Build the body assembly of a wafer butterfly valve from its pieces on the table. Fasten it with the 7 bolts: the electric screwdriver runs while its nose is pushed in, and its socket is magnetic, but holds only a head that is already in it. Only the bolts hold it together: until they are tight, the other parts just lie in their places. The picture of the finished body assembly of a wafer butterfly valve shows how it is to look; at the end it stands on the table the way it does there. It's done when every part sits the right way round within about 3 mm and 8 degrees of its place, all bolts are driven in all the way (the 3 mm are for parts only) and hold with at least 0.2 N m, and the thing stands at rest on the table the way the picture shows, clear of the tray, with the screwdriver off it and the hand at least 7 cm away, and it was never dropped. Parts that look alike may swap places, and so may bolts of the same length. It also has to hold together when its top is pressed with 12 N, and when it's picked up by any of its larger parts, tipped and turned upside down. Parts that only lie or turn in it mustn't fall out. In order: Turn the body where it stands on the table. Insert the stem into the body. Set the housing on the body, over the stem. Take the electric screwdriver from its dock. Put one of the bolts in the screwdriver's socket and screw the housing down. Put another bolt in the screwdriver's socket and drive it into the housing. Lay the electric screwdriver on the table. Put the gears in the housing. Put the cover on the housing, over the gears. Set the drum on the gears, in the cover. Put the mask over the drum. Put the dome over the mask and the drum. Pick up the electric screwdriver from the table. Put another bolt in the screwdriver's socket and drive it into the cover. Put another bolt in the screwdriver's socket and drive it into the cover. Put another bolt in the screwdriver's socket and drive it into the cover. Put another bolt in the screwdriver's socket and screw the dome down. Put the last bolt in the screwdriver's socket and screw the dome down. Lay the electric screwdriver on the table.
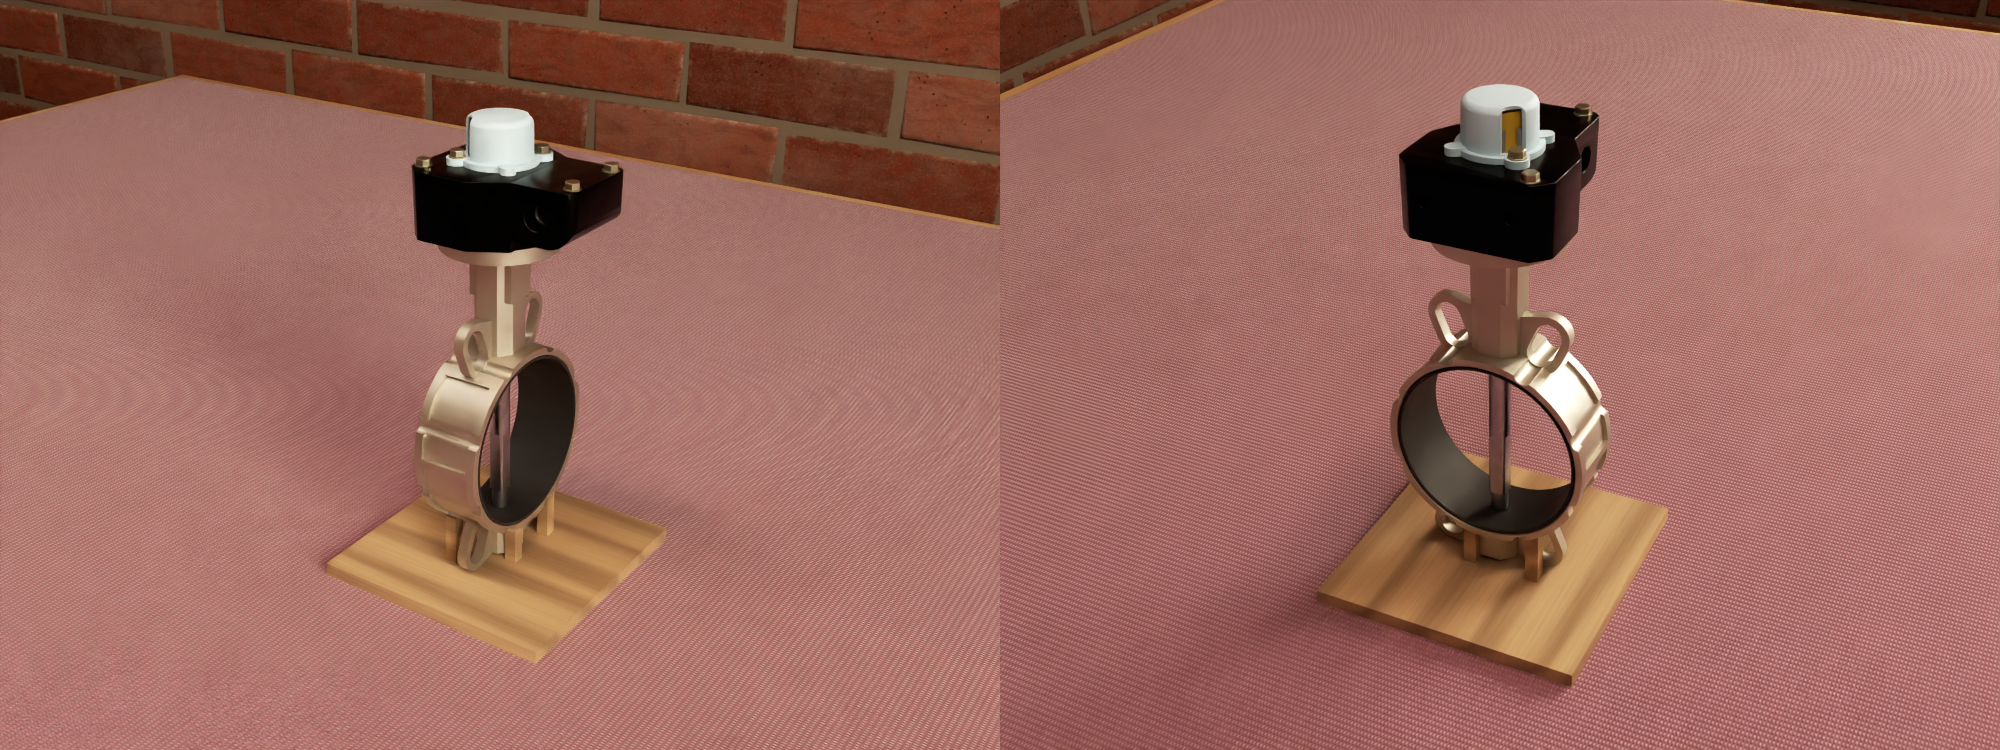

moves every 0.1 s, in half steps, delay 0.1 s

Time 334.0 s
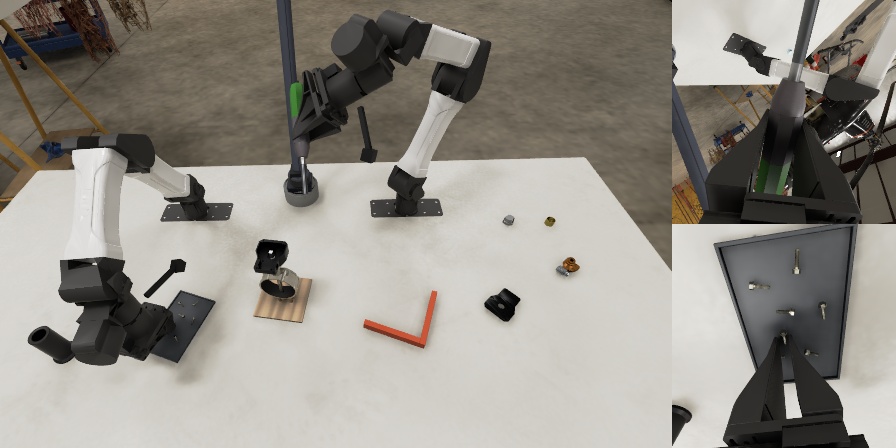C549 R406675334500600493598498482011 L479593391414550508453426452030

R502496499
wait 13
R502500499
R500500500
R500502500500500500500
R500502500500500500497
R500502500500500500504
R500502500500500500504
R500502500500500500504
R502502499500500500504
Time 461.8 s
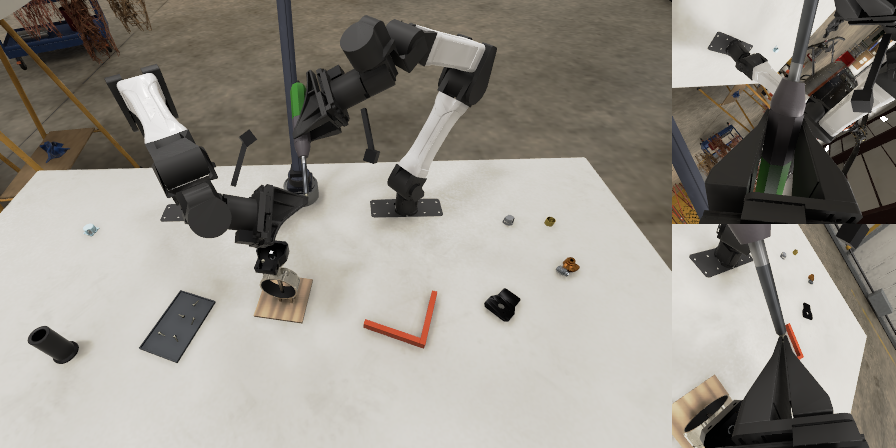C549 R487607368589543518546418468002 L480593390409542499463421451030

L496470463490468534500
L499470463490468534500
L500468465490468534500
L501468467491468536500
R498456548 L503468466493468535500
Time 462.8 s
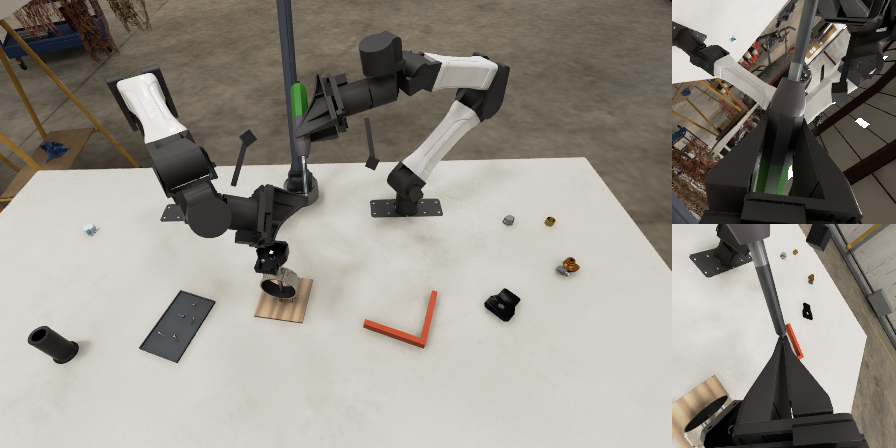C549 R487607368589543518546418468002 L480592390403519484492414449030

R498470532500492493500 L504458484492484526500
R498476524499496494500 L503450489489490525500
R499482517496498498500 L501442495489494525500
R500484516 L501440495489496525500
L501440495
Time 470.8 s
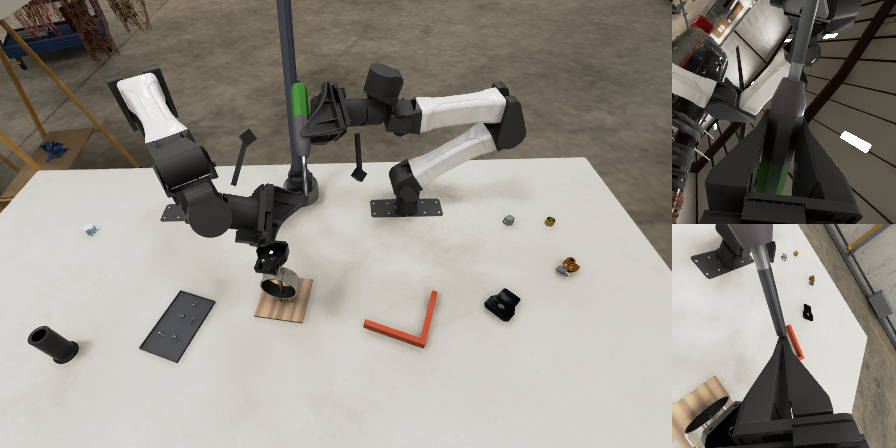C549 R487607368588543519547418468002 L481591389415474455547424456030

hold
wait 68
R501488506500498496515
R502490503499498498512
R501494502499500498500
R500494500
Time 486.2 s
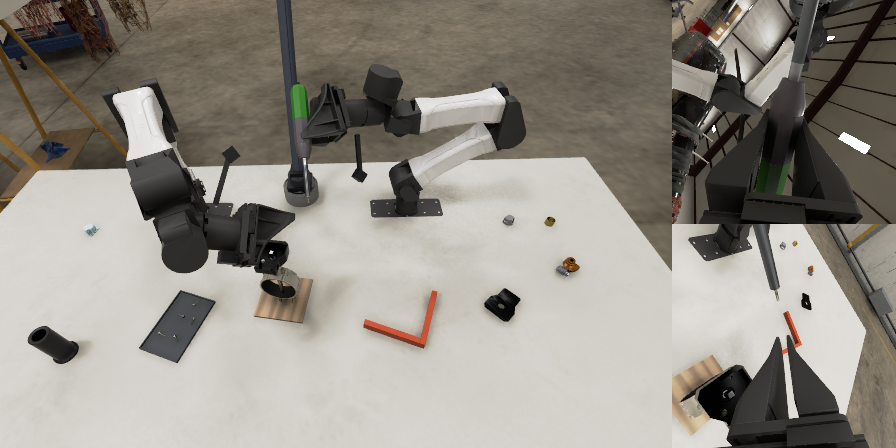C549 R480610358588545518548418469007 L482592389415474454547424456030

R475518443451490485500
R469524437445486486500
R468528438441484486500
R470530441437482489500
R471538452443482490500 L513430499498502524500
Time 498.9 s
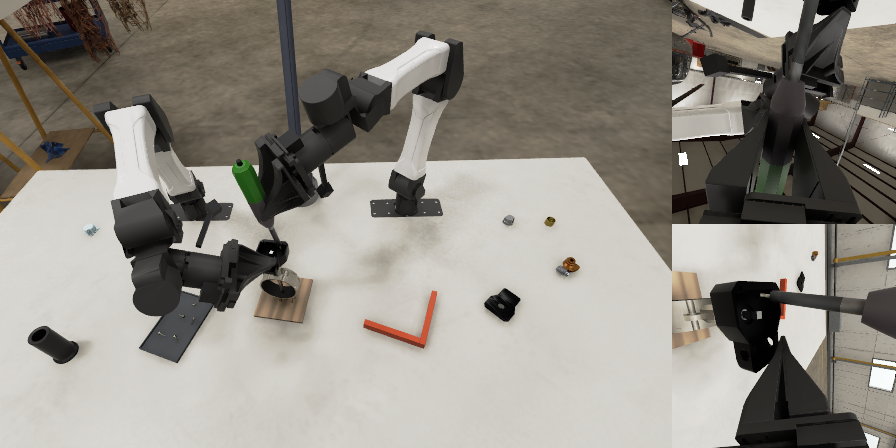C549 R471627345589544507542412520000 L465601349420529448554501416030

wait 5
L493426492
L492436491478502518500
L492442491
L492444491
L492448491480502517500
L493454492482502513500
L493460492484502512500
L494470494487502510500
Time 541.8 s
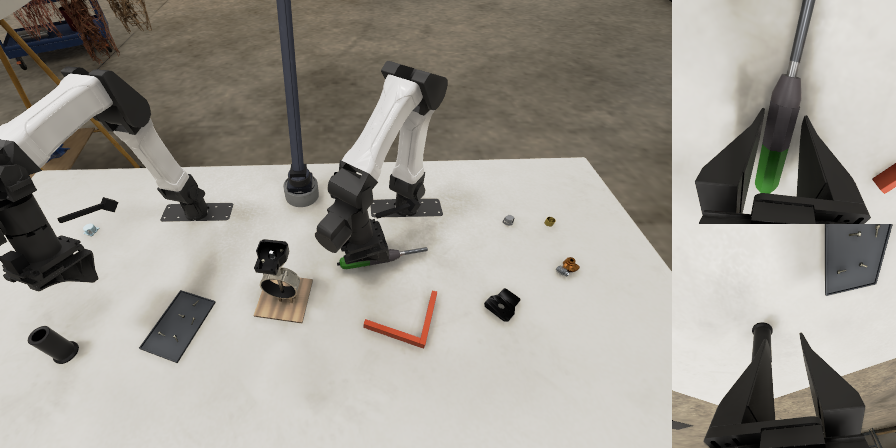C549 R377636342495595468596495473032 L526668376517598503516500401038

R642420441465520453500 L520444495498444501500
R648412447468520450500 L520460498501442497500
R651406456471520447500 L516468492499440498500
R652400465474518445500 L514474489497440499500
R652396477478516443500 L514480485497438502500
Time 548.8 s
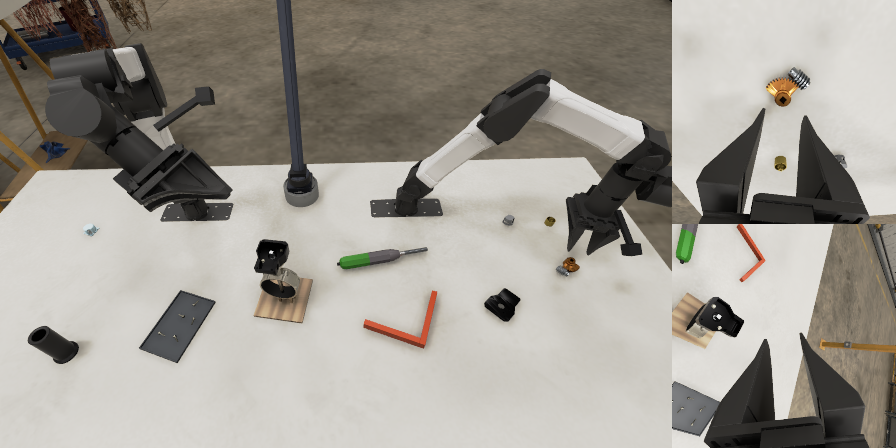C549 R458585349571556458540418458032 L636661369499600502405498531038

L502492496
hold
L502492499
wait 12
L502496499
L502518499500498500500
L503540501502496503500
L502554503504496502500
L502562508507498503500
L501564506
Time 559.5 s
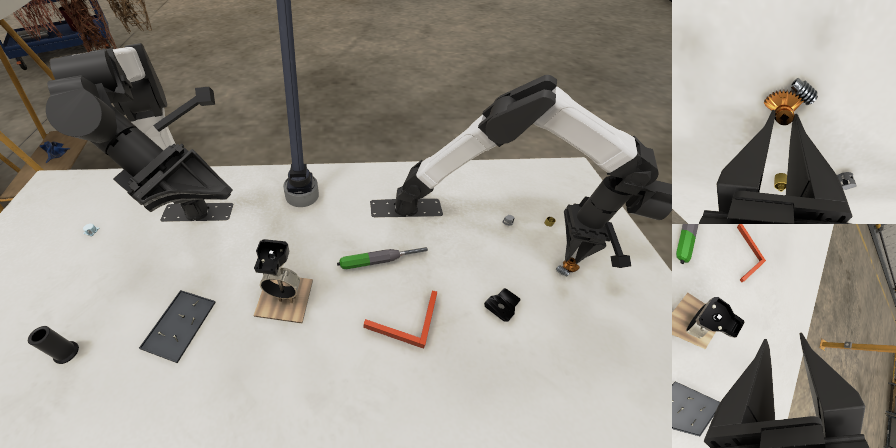C549 R458585349571556458540419458032 L636669369499600503405498531019

L495404473490510492500
L495398456486518488500
L492404444481524483500
L490412436480526482500
L492422432479528480500
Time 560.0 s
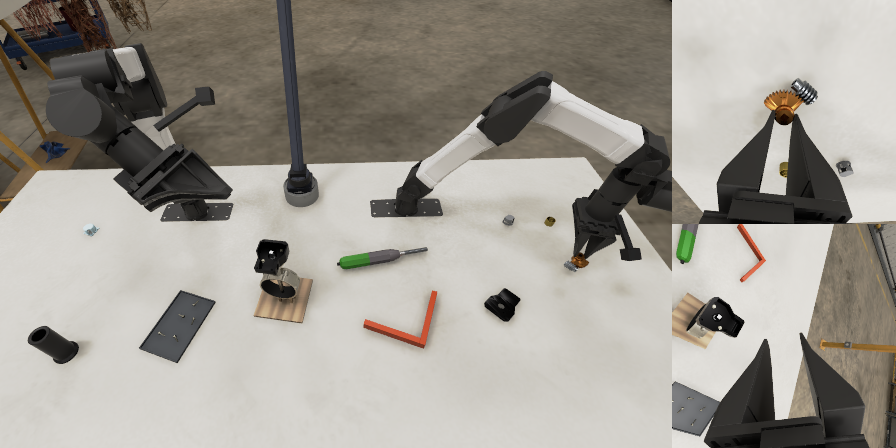C549 R458585349571556458540419458032 L636661365502600500407502536019

L492424428477530477500
L487420419473536474500
L476420409470542474500
L461430404468548475500
L452440403468550477500
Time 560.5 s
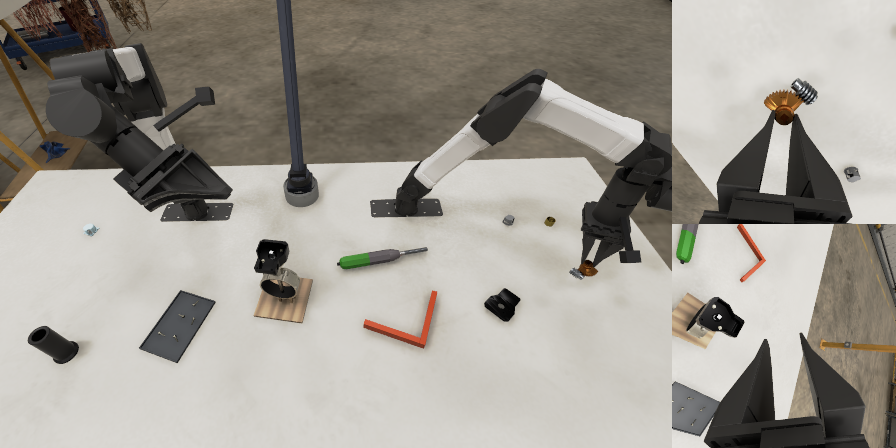C549 R458585349571556458540419458032 L632655355508599491414511550019

L449446402468552477500
L446450406470552476500
L448448405468554475500
L447442404465554472500
L444436406465554472500
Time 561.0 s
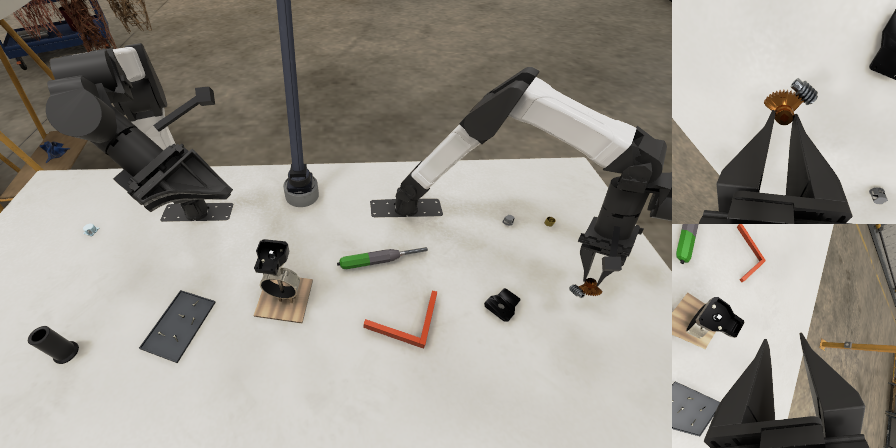C549 R458585349571556458540419458032 L624650340513596476433526569019

L440436408462554471500
L435438411463554473500
L432440413463554473500
L428442415463554473500
L425440417462552471500
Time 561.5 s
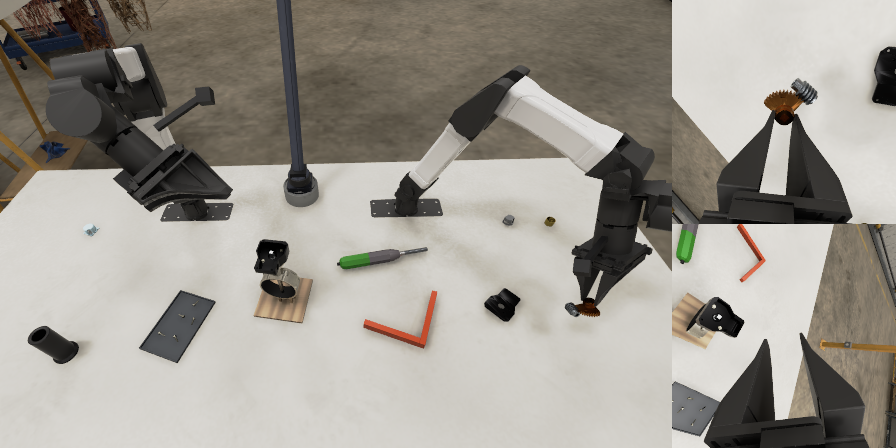C549 R458585349571556458540419458032 L613645326515590459458543580019

L421438419462552471500
L416436422462552471500
L414434426460554472500
L410434431460554472500
L405436435461554474500
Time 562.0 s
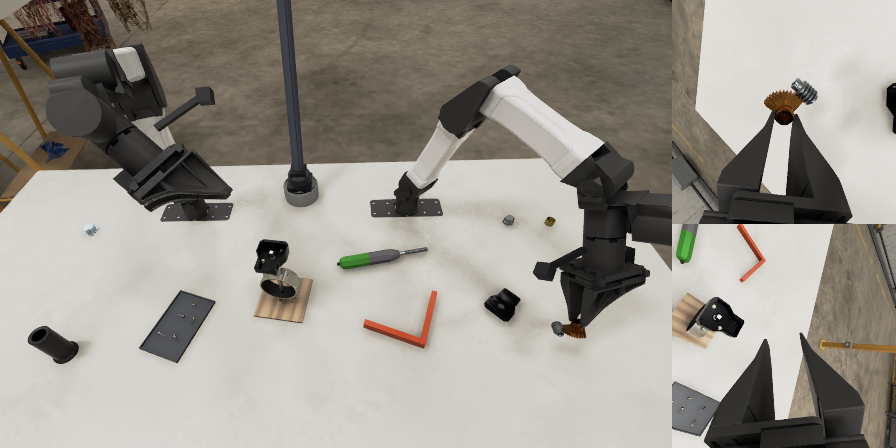C549 R458585349571556458540419458032 L600641315511582443486558580019

L402436442461554474500
L397436445460554475500
L392436452460554475500
L388436457458554476500
L384436462458554476500
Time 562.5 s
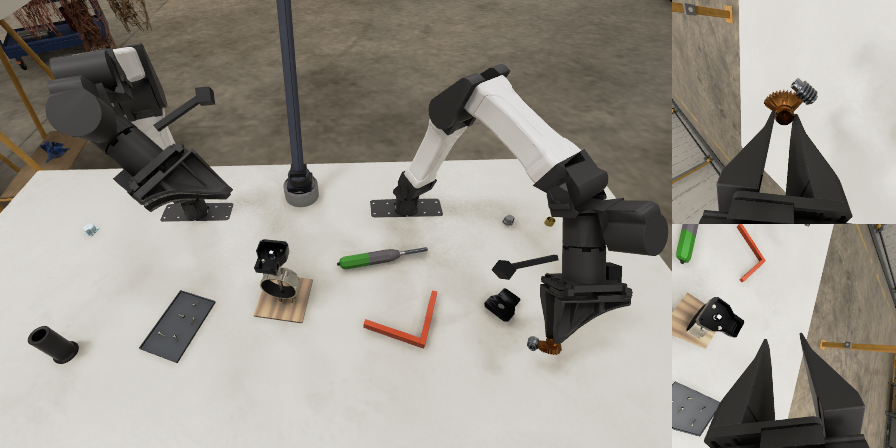C549 R458585349571556458540419458032 L584637306502572431514568572019

L382434466456554477500
L380434471456554477500
L380434478456554477500
L380436486457552479500
L378438491457552479500
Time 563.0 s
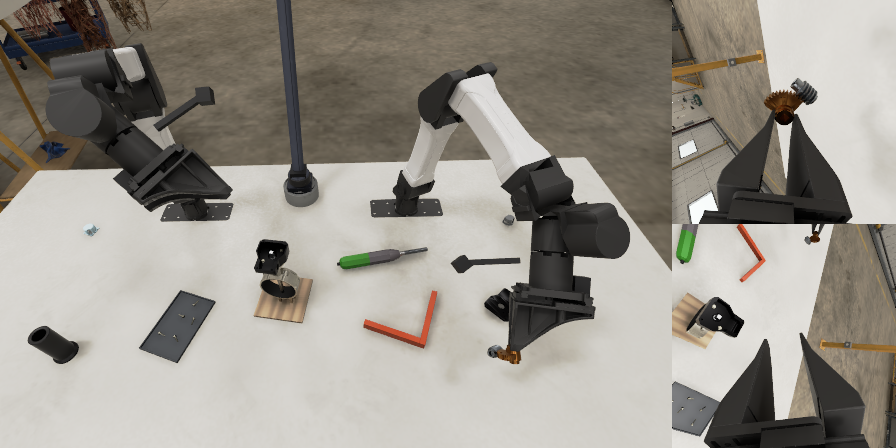C549 R458585349571556458540419458032 L564633302487561422539575553019

L376440499455552480500
L375440505455554480500
L374442512456554482500
L376440516455554483500
L378440522455552483500
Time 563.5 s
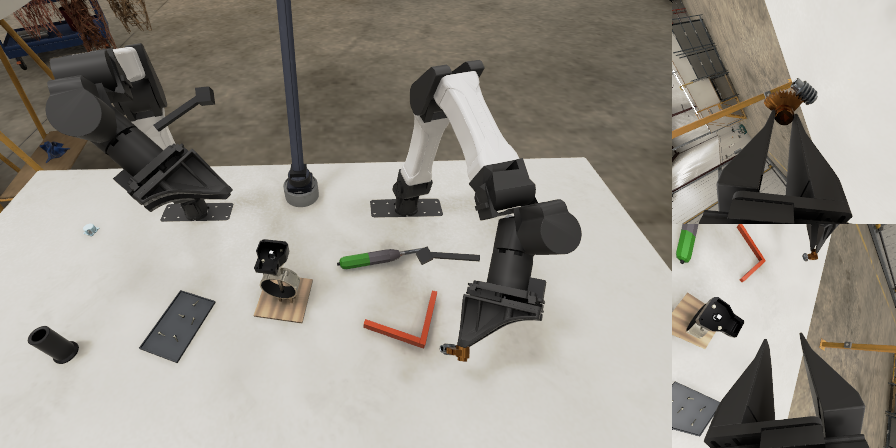C549 R458585349571556458540418458032 L544629302470551419557577527019

L381440527453552484500
L382438533453552484500
L386438535451550485500
L389438541450550486500
L393438543448548487500
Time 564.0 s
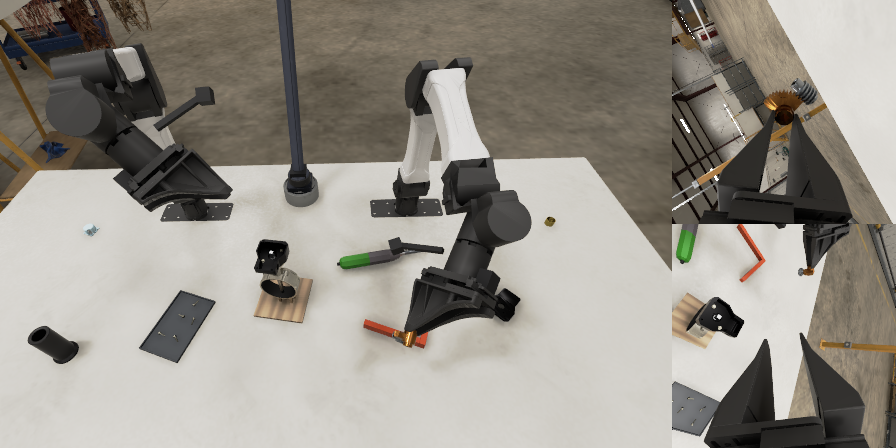C549 R458585349571556458540418458032 L524625307452540422567574497019

L393440547448548487500
L397438550446548488500
L400436555446548488500
L405434559445546491500
L409434562444546492500
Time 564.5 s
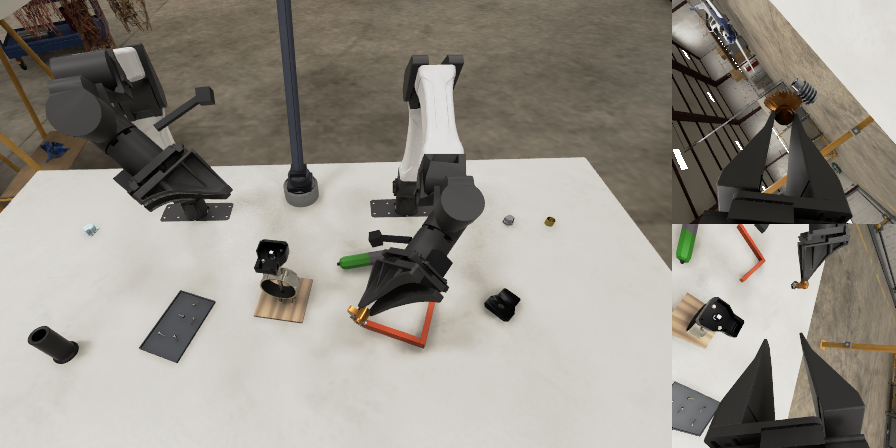C549 R458585349571556458540418458032 L507620314435528429567566465019

L411434565444544492500
L414434567443544494500
L417432568441544495500
L423432569440542496500
L426430572441540498500
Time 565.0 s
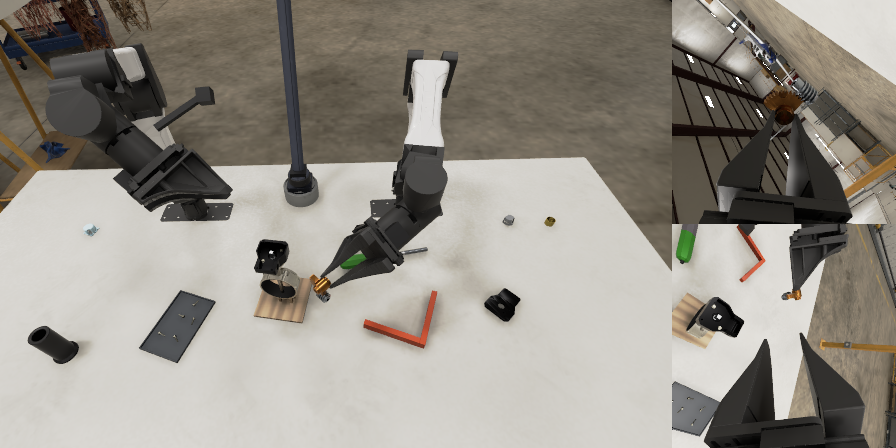C549 R458585349571556458540418458032 L492614324421516441558552437019

L430430574439540499500
L434428577440538501500
R507504496 L440430575439536504500
R523522484503502501500 L448434573442534504500
R537536476 L458440567449528505500
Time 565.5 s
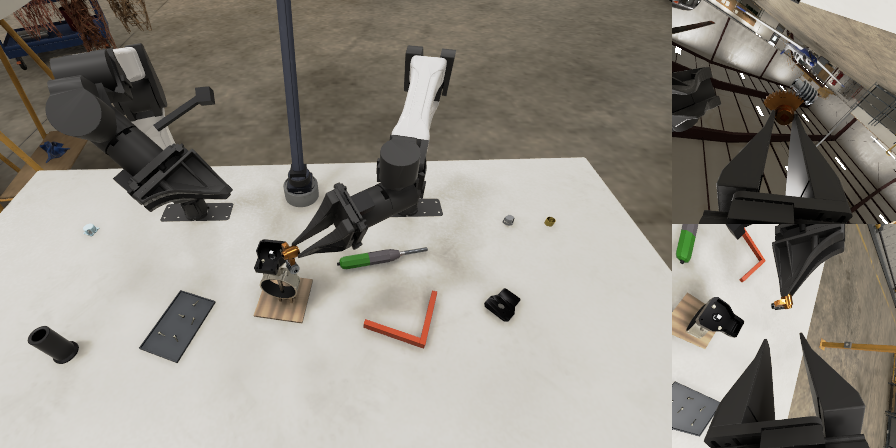C549 R459585349571556458540418458032 L480607335410504456543532416019

R543544470505504501500 L469446558455524503500
R542550468 L478452548461518505500
R533546469505504501500 L484458540468514505500
R523534472 L489466532473510505500
R517524478
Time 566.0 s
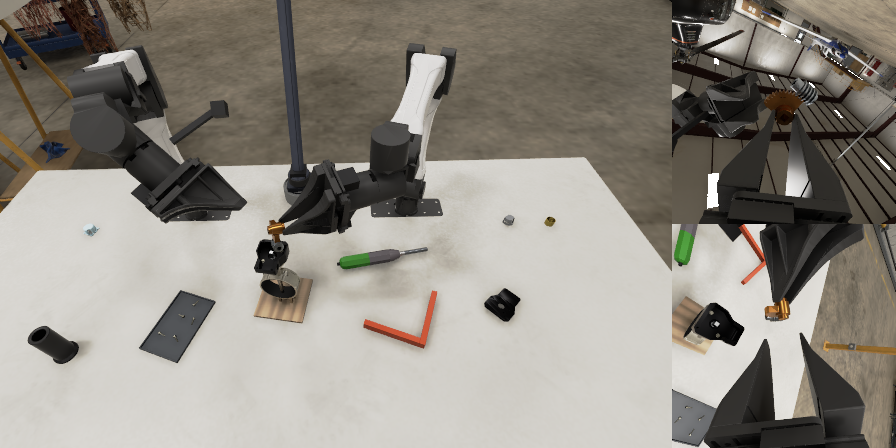C549 R464590347571558460540420456032 L475602343406497466533517407019

R512512486 L496474516
R506500494499500498500 L500476504488502503500
R503496501499500498500 L503476501490500503500
R501496502 L502476499
R501496502
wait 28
R505498501
R513504499500500496500
R523516496501500495500
R529534485503502498500
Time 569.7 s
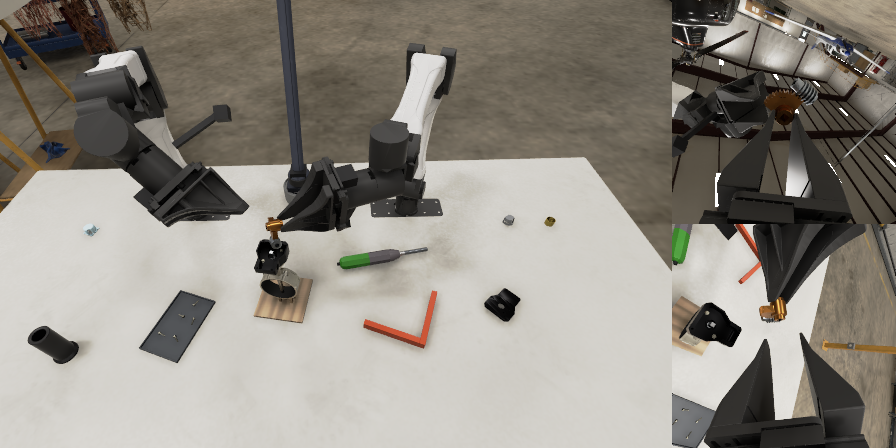C549 R464591346571557459539419457032 L475601343406496466533515407019

R532546479506502499500
R533542478
R533540473
R531542474
R531538477
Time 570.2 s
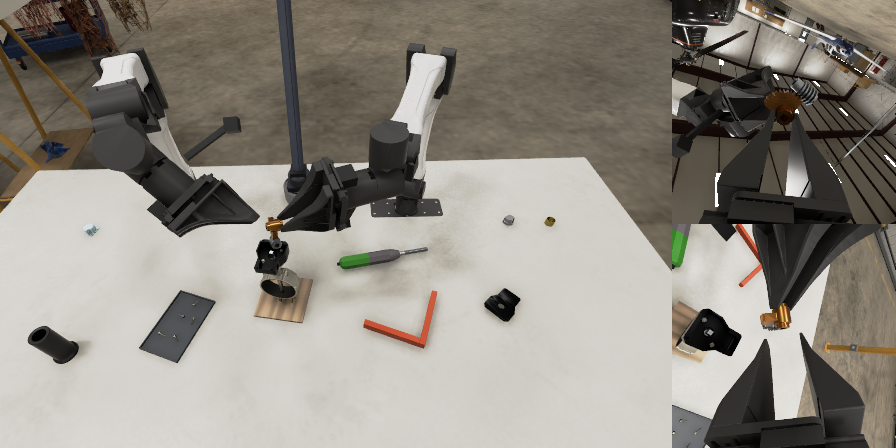C549 R468595344572557460539419455032 L475601343406496466533515407019

R527532479
R521528480
R516524484503502501500
R512520488
R506506494502502499500
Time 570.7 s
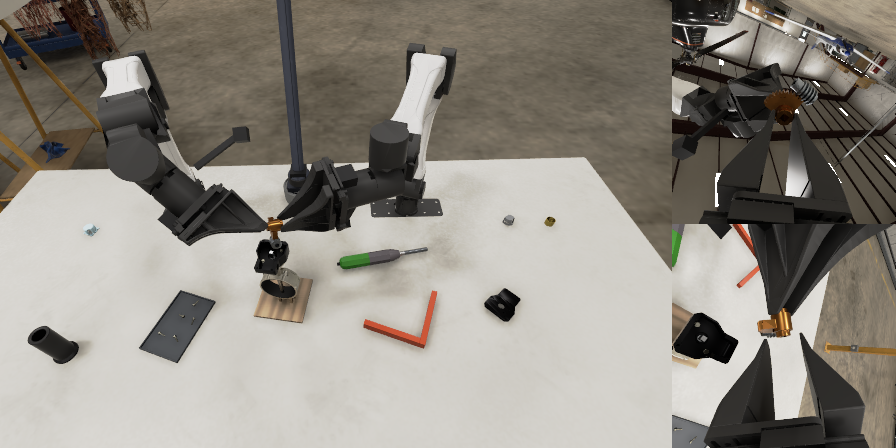C549 R471598343572556460538419455032 L475601343406496466533515407019

R503496501499500498500
R501494502
R501494502
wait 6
R501494502499500498495
hold
hold
R499496503499500498495
hold
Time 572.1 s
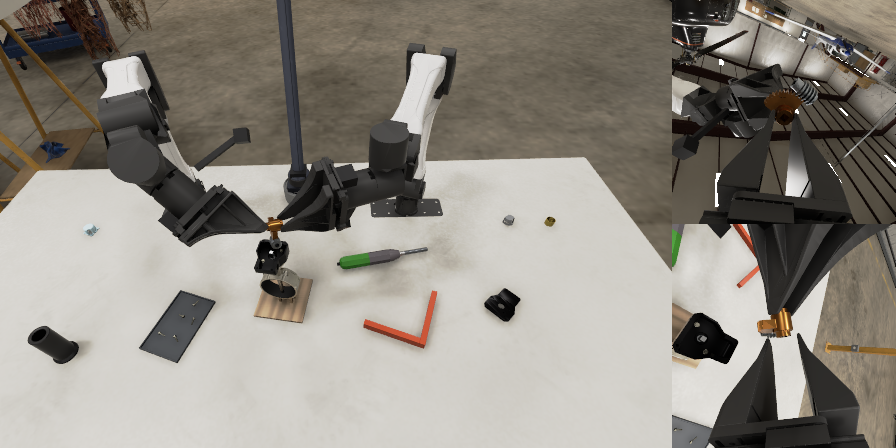C549 R471598342572557460538419455027 L475601343406496466533515407019

R504492500499500498495
R511490498496502498500
R512494500
R512504500500502500500
R510506501
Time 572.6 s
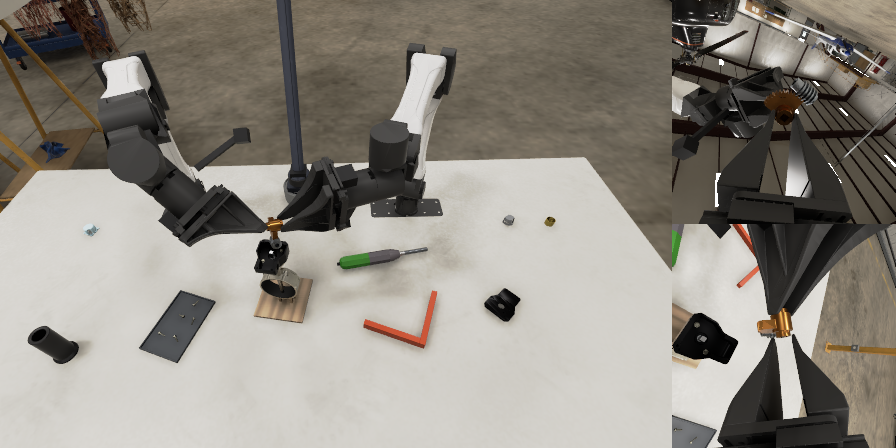C549 R471598343572556460538419455017 L475601343406496466533515407019

R508506502
R508506502502500499500
R508506505
R509506507
R509506507502500499495
hold
R509506507502498499496
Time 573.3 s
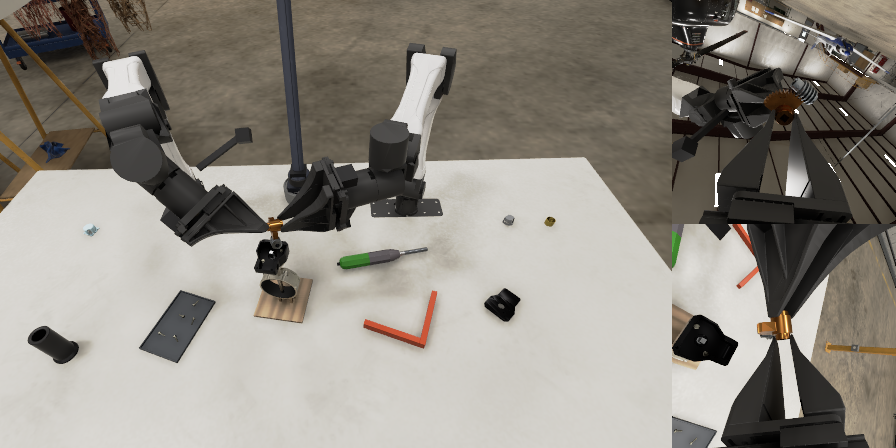C549 R472598343572556460538419455014 L475601343406496466533515407019

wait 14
R508504505 L499478503492502502518
R505498504499498498500 L501482502495500503500
R500490504498498497500 L501490502498500501500
R499488503
R501490502498500497500
L501488502497500502500
hold
hold
hold
hold
L501490502
L514498508500502500500
L533508516506502499500
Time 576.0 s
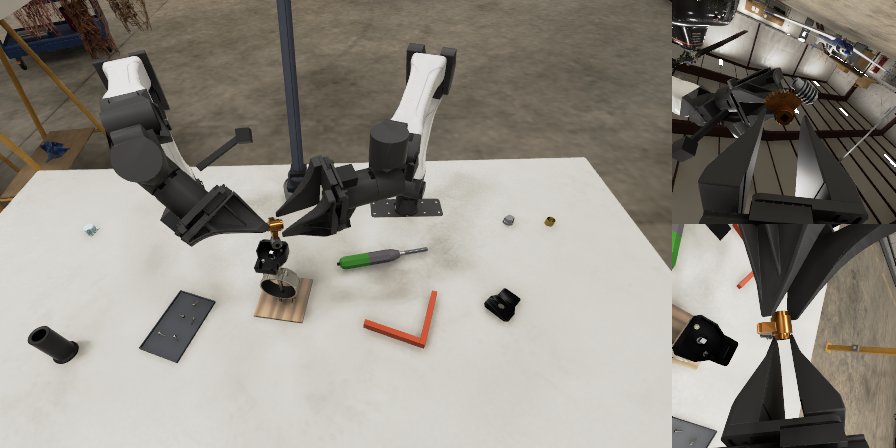C549 R472598343572556460538419455014 L475601343406496466533515407037

L547510521
L558510526
L553510531
L543508533504504500500
L532508530
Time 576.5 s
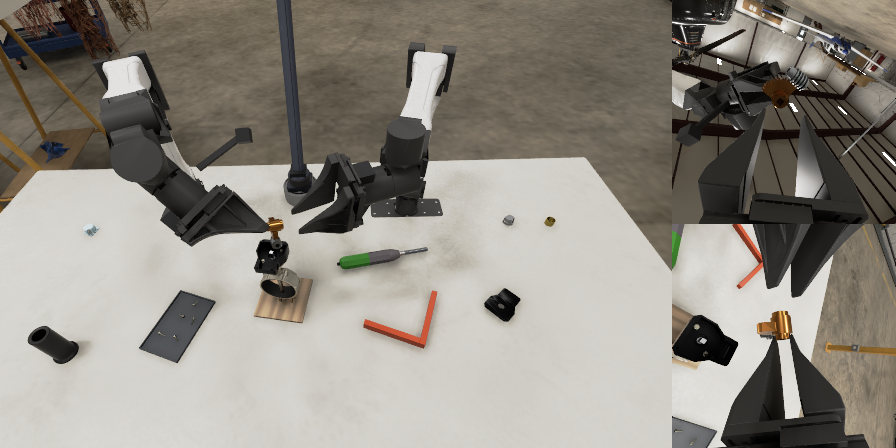C549 R472598343572556460538419455014 L483601344406496465534515407037

L525510527
L518512522
hold
hold
hold
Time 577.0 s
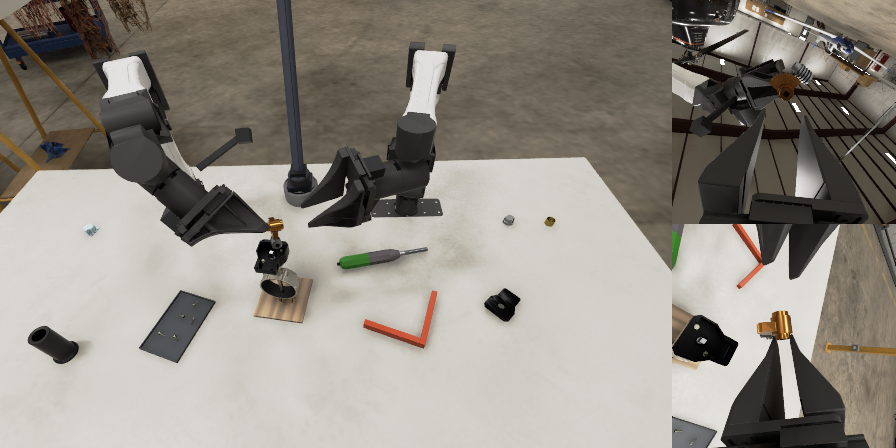C549 R472598343572556460538419455014 L486601347406496466533514407037

hold
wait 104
L501504506507502500500
L494498501510504501500
L487502501519508500500
L480514502531512500500
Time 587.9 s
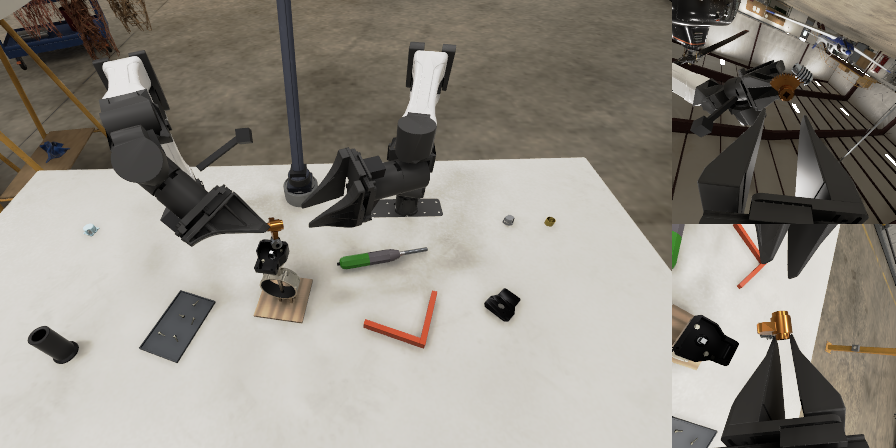C549 R472598343572557460538419455014 L486601347406496466533515407037

L478526499542514500500
L477536497551512500500
L478544499556512499500
L478542502558512500500
L479540503558512500500
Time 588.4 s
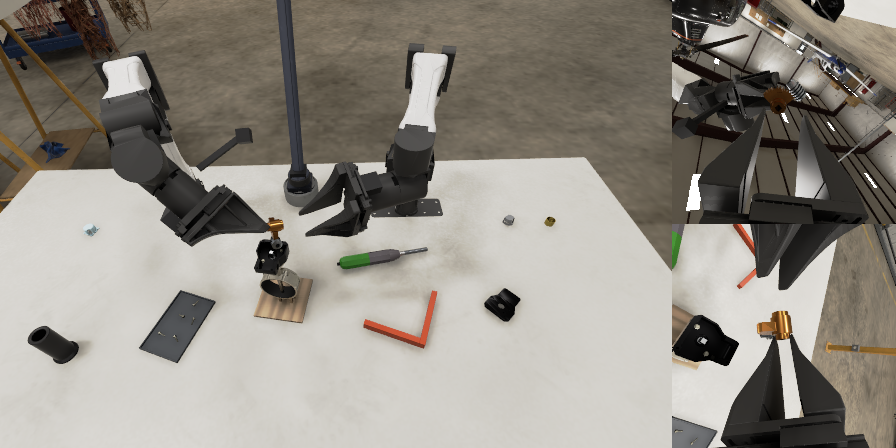C549 R472598343572557460538419455014 L483606346405502470529532410037

L477538504560514499500
L478536506560514499500
L479536508560512499500
L478534511561512501500
L479534512561512501500
